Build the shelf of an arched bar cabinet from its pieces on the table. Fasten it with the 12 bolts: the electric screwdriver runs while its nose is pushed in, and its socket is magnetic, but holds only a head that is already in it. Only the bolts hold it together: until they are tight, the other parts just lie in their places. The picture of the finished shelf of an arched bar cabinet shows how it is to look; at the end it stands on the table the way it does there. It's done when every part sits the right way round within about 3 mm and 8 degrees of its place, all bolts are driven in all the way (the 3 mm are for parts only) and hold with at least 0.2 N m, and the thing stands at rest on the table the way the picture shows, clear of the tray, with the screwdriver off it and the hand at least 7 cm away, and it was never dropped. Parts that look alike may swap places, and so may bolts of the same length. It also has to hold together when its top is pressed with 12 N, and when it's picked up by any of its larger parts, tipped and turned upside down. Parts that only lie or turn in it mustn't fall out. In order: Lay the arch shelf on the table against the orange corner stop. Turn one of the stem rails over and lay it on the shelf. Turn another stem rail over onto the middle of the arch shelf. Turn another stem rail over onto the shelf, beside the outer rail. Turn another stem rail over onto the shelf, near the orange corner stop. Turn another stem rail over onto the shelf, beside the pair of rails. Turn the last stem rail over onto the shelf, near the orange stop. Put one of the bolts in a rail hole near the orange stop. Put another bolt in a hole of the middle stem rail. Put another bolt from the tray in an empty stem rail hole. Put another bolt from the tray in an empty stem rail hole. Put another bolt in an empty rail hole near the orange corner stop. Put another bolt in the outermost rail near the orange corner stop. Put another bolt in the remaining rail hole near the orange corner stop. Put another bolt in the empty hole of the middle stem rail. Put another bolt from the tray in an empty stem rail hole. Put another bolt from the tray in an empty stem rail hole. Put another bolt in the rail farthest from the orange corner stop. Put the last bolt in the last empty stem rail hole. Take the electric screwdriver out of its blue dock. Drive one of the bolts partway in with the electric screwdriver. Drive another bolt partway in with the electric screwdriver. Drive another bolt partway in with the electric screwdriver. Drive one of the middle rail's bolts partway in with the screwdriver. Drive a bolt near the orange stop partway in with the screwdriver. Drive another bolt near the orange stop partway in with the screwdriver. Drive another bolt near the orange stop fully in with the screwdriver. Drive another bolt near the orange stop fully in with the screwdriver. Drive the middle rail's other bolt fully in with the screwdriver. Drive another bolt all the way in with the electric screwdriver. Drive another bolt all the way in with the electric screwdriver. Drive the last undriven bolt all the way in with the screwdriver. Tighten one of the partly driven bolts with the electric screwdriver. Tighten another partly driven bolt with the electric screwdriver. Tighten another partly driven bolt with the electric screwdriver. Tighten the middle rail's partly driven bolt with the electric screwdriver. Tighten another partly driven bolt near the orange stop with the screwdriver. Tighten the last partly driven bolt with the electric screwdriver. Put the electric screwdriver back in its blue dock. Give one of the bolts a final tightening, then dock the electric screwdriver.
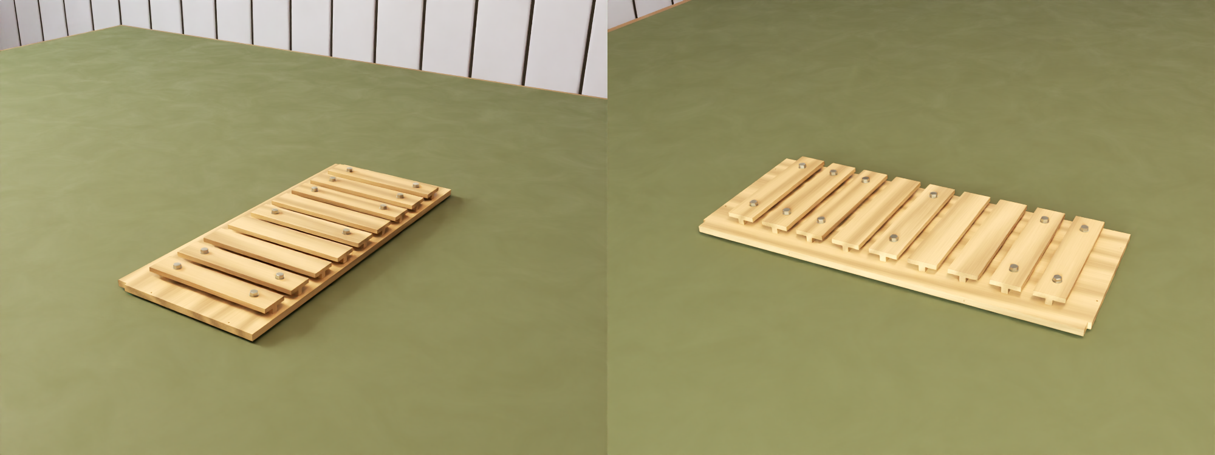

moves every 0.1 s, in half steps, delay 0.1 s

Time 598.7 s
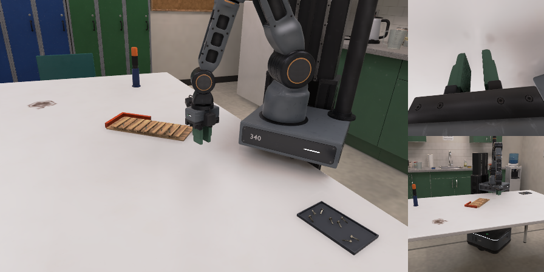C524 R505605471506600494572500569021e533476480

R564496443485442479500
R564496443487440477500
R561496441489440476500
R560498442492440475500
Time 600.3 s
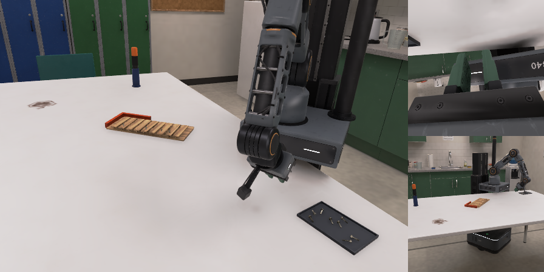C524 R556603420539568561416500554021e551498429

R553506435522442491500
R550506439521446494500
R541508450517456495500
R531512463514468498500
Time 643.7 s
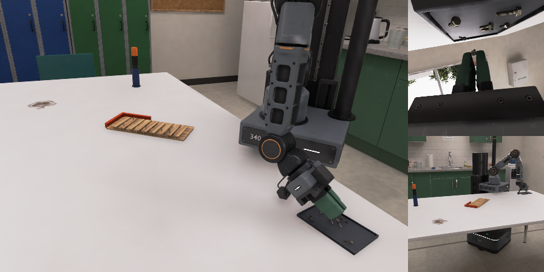C524 R574604390562558446568495573006e549492434

R426488560517510507500
R426490560519510507500
R427492562519510507500
R427494562517510507500
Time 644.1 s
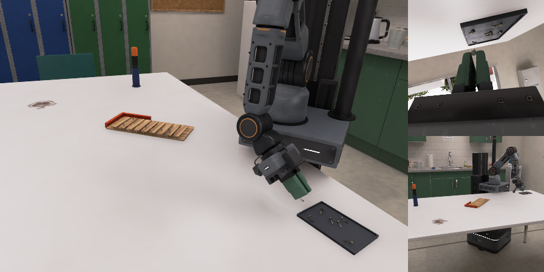C524 R558602403555567450574490567006e541486446

R425496561517510509500
R425498561519510509500
R426498560519510507500
R425498563517510507500
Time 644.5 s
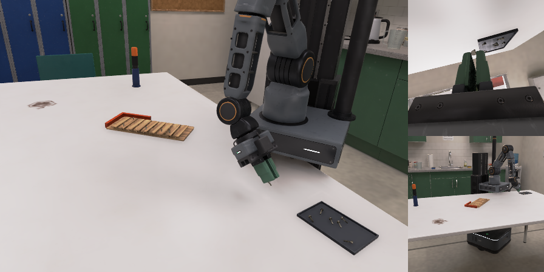C524 R542601417547576455579486559006e536482457

R423500563517510509500
R425500561519510509500
R425500561519510509500
R425500561519510507500
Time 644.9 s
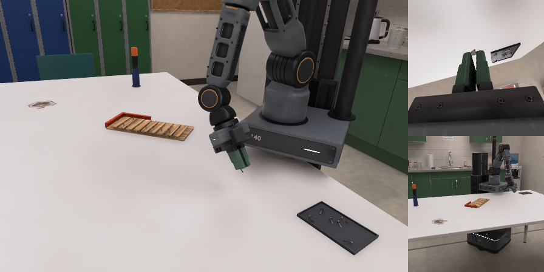C524 R525601431539584462585484551006e532480466

R425500561519510507500
R423500563517510509500
R423500563517510509500
R423500563519510509500
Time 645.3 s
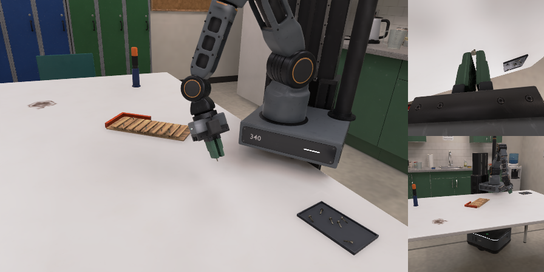C524 R509601444532590470589482542006e529480473

R425502561519510507500
R425502561519512507500
R425502563519512509500
R425502563517510509500
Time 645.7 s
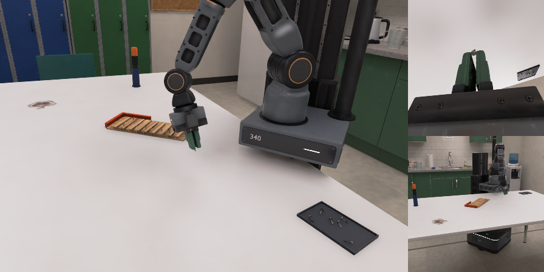C524 R493601458525595481593482532006e524481478

R425500561517510507500
R425500561519510507500
R423502561519510509500
R423502561519510509500
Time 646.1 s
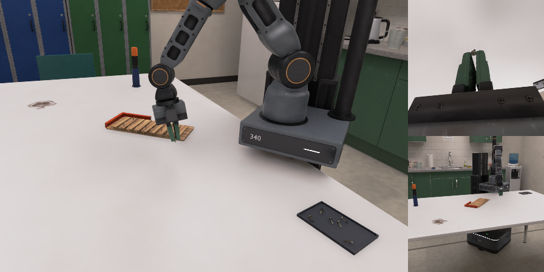C524 R477601471519598491596484522006e519485482

R423500561517510509500
R423500563517510509500
R423502563519510507500
R421502564519510507500
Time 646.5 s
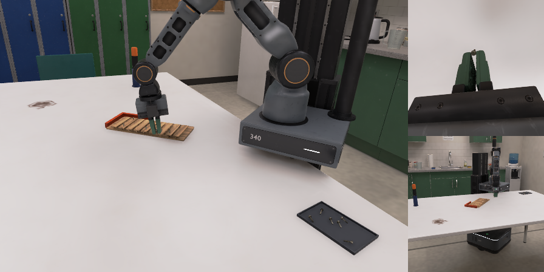C524 R460601485513599503598487513006e513490486

R421500564517510509500
R423500563517510509500
R425502561519510509500
R425504561519510507500
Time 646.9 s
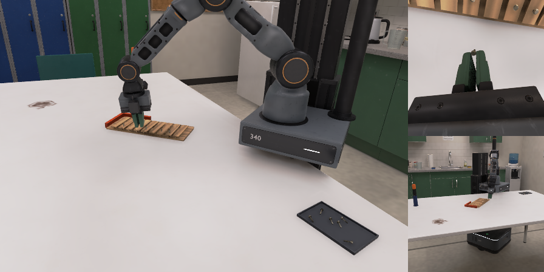C524 R444601499508599515600491504006e506498490

R423504563517510507500
R423502561517510509500
R425502556517510509500
R436502549515510508500
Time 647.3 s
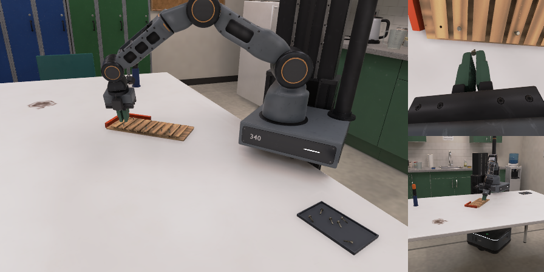C524 R428602512505596527600497495006e498510494

R450502541512506507500
R466504525509504503500
R483512512
R493512504
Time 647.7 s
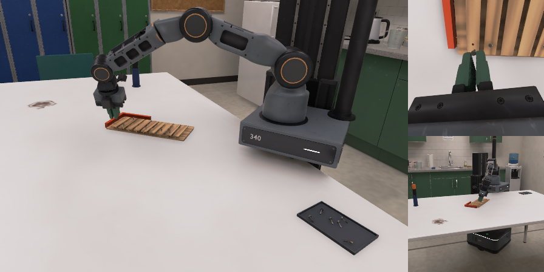C524 R420603518503594533600499491006e495519495

hold
hold
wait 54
R500504500
R498508501
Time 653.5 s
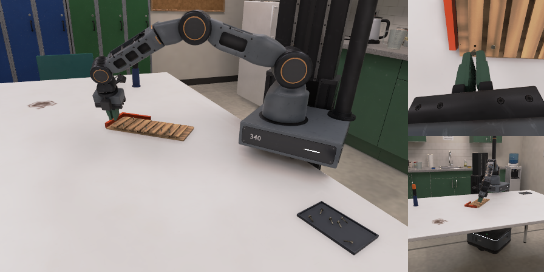C524 R420604518503594533600500491006e494520495

R498510501
R498510501
R498510501
R498512501
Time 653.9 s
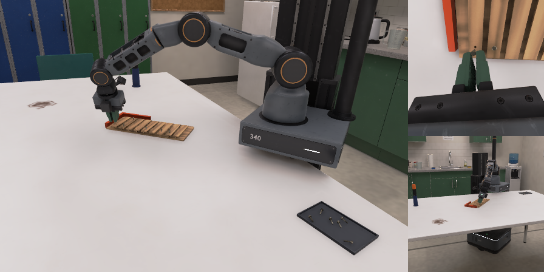C524 R419606518503594533600500491006e494522495

R500512500
R500510500
R500510500
R500510500
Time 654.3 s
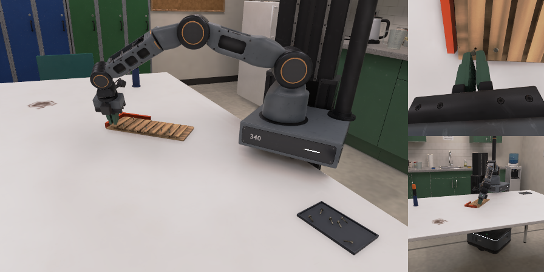C524 R419608519503594533600500491006e493523496

R500508500
R502506499
R502506499
R499504498
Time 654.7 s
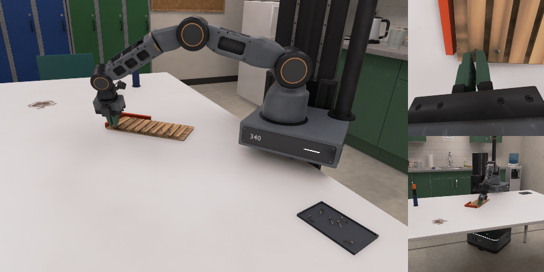C524 R419610518503594533600500491006e493524496

R499504498
R500504500
R500504500
R500504500
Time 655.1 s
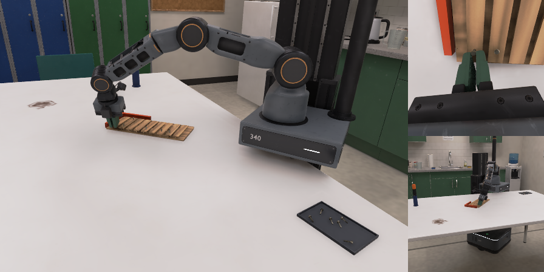C524 R419611518503594533600500491006e493525495

hold
R502502499
hold
hold
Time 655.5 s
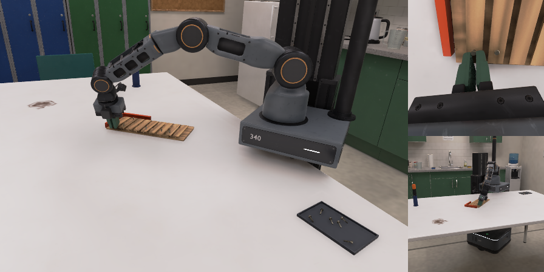C524 R420612518503594533600500491006e493525495

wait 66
R499500498500500500514
R500500500500500500505
R500500500
hold
hold
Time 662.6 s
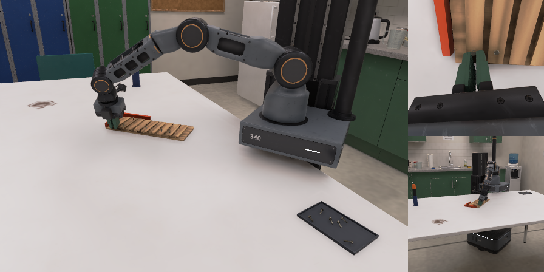C524 R420612518503594533600500491010e493525495

hold
hold
hold
hold
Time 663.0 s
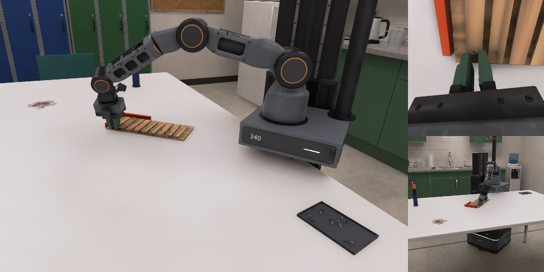C524 R420612518503594533600500491011e493525495

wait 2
R500496500
R500490500
R502482499
R502476499
R500478500
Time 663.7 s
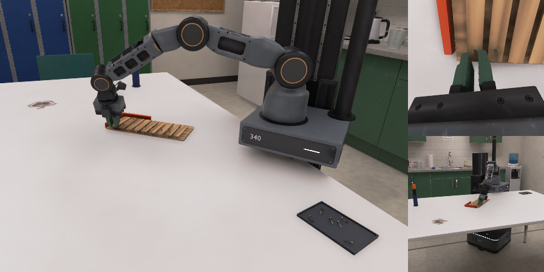C524 R420609518503594533600500491011e494522495

R500482500
R505490496500498500500
R510496493498492501500
R523498480494484502500
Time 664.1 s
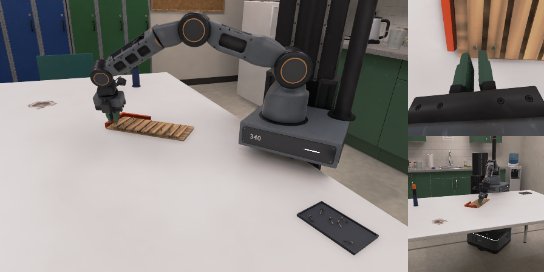C524 R420606518503594533600500493011e495519495

R539500469492474500500
R554498456489464499500
R564496449485456498510
R574496442484450495500
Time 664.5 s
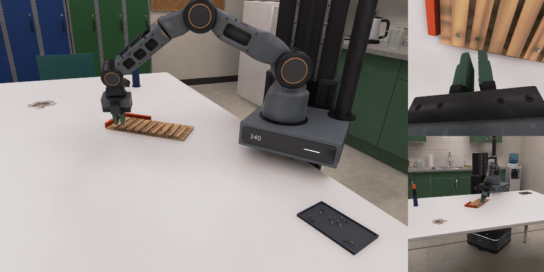C524 R430606510496597526599500515011e501505493

R579498438483444493500
R581498437483442493500
R583496437484442490500
R583496437486442488500
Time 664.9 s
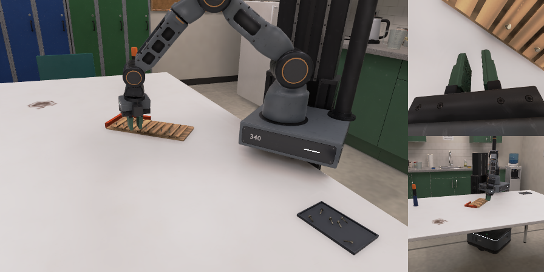C524 R447605497492599511584500554021e510493490

R581498437485442486500
R579500438486442483500
R578498440488442483500
R578498440490440482500
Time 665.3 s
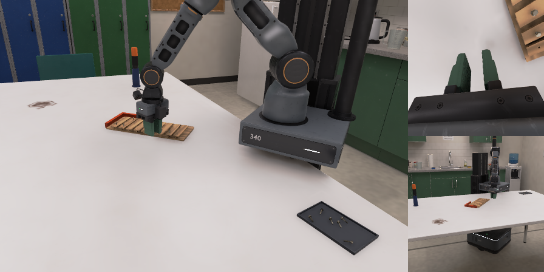C524 R465605483500600500553500585021e517486486

R577498443492440481500
R577498443494442481500
R576498441496442480500
R574498442498442480500
